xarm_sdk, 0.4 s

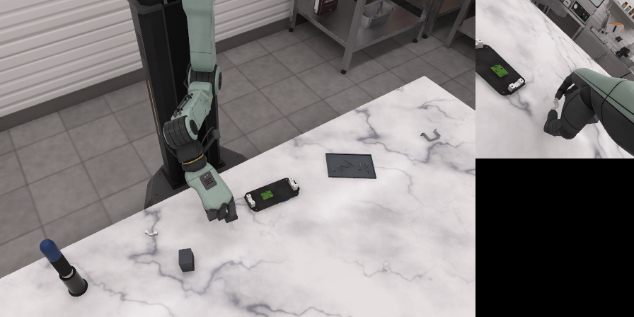R 473 -180 42, 3 0 -100, 100 8 3, 17, tips 23 31 129, 23 81 130, 8 53 78, -13 51 69. Camera 1016 -461 996, -55 34 -76, 53 85 0
arm.set_servo_cartesian([472.7, -180.5, 41.7, 178.4, 0.0, 94.9])
arm.set_gripper_position(123)
arm.move_thumb(22.7, 31.1, 128.7)
arm.move_index(23.4, 80.6, 130.4)
arm.move_middle(8.1, 53.3, 78.2)
arm.move_ring(-13.2, 50.5, 69.3)

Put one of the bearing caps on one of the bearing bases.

arm.set_servo_cartesian([481.4, -179.1, 64.2, 178.1, 0.0, 78.0])
arm.set_gripper_position(12)
arm.move_thumb(23.0, 34.5, 127.6)
arm.move_index(23.9, 76.7, 129.2)
arm.move_middle(8.2, 53.4, 78.1)
arm.move_ring(-13.2, 49.8, 69.8)
